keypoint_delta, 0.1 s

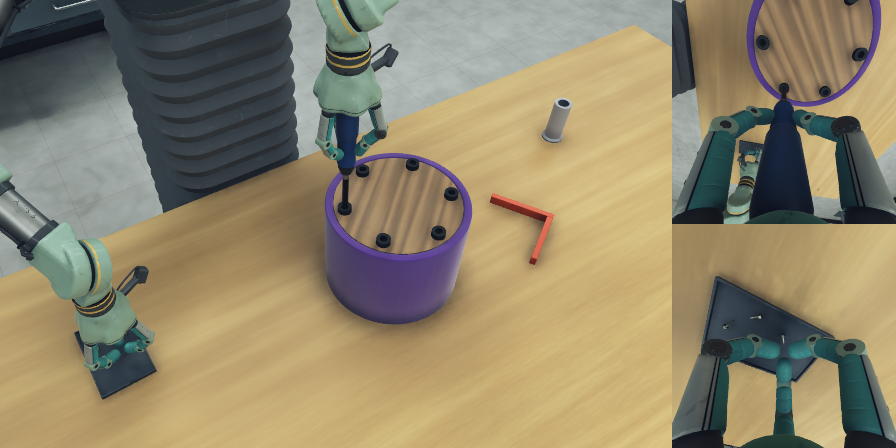R -363 947 526, 0 100 0, 51 0 -86, 11, tips 0 -14 132, 12 7 132, -12 7 132. L 18 634 701, 0 100 1, 97 0 -24, 22, tips 0 19 145, 18 -10 146, -16 -9 146. Base. Camera 973, 0 76 65, 100 0 0

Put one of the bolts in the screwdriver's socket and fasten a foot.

R500500500t500500500i499499500m500500500 L499500503486500504515500497t501475485i471522476m517510490 B500500500
